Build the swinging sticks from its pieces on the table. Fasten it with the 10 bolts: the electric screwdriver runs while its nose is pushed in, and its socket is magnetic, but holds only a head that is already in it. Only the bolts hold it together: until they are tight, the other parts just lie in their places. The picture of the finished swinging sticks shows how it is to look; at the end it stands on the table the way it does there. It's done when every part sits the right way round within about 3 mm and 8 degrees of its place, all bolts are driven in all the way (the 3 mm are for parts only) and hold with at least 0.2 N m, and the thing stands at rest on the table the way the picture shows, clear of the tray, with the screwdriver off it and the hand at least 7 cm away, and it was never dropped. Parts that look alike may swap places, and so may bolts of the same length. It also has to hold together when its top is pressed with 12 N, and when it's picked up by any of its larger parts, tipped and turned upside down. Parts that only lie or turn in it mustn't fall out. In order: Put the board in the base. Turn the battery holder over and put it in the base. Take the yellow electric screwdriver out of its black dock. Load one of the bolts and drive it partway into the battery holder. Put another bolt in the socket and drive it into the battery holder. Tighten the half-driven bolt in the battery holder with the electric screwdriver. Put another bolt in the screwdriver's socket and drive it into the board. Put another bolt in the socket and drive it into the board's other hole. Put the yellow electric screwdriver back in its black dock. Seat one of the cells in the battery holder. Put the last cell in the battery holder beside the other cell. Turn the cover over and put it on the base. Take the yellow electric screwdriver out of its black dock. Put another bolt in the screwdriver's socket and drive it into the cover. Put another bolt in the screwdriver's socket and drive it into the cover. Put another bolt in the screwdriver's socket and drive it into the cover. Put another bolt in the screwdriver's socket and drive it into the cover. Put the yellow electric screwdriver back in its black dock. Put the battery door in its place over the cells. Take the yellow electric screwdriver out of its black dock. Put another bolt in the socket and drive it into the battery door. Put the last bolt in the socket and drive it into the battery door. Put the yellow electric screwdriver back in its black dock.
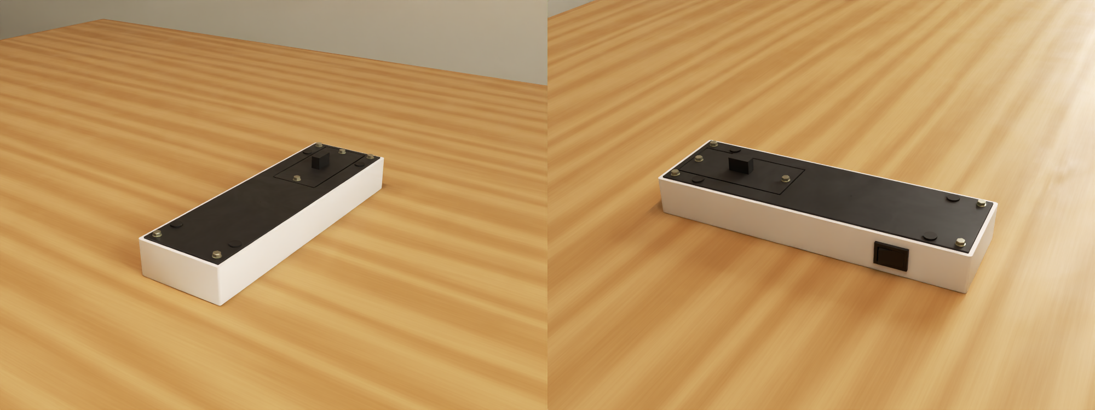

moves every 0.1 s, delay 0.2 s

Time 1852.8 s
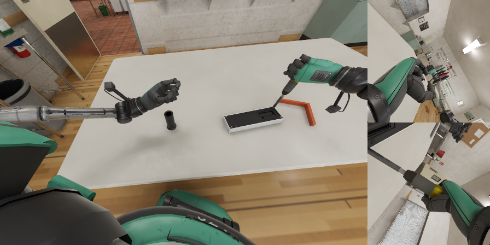C554 R603574364500515599400502499000t535563603i520536570m506535569r491532563l477532559e600578241 L493567327585469458457502410015t517475606i517432608m506457574r490459566l479460559e385541284 E520546

R500501499
Rr499512492
R500501500
Rl501507490
R500499500
Ri501508486
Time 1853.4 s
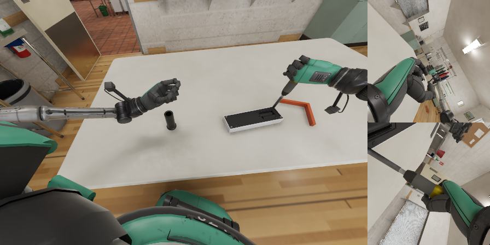C555 R597573361499515599400502499000t535563603i520536570m506535569r491532563l477532559e595576238 L488565324586469459458503409015t517475606i517432608m506457574r490459566l479460559e380538280 E520546

hold
R500499499
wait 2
Rl500507491
hold
R500500500
R500502500
R500503501m499510488
R500504501r499511492
R500504501
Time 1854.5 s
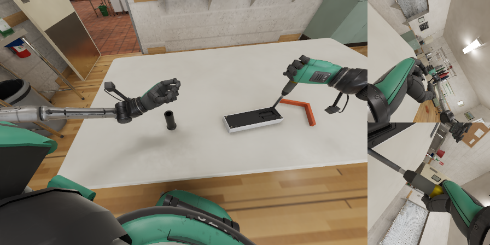C555 R597573361499515599400502499000t535563603i520536570m506535569r491532563l478532559e595576238 L488565324586469459458503409015t517475606i517432608m506457574r490459566l479460559e380538280 E520546

R500504501t499503498
Rt499504498m500510488
Rt498504497
R500503501t498504497
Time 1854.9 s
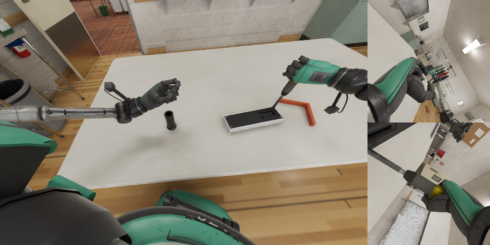C555 R598573362499516599400502499000t535563603i520536570m505536569r491532563l478532559e595576239 L488565324586469459458503409015t517475606i517432608m506457574r490459566l479460559e381538280 E520546

Rt498505497m501510488
R500504501t499503498
R500504500
Rt499502499
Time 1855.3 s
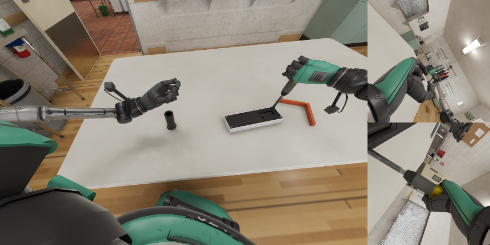C555 R598573362499516599400502499000t535564602i520536570m505536569r491532563l478532559e595576239 L488565324586469459458503409015t517475606i517432608m506457574r490459566l479460559e381538280 E520546

Rt499503499
hold
R501504500l499507491
R500504501
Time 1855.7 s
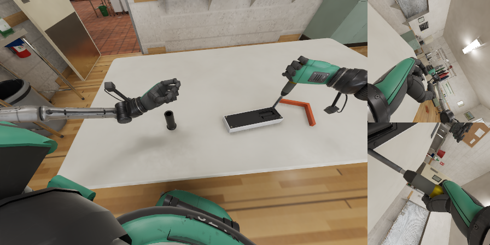C555 R598574362499516599400502499000t535564602i520536570m506536569r491532563l478532559e595576239 L488565324586469459458503409015t517475606i517432608m506457574r490459566l479460559e381538280 E520546

hold
Rt499503499
R500504500t499503498l500507490
hold
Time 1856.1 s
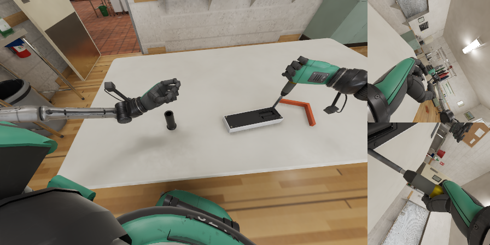C555 R598574362499516599400502499000t535563603i520536570m506536569r491532563l477532559e595576239 L488565324586469459458503409015t517475606i517432608m506457574r490459566l479460559e381538280 E520546

Rt498504497
Rr499511491
Rt498504498
Rt498505498l501507490
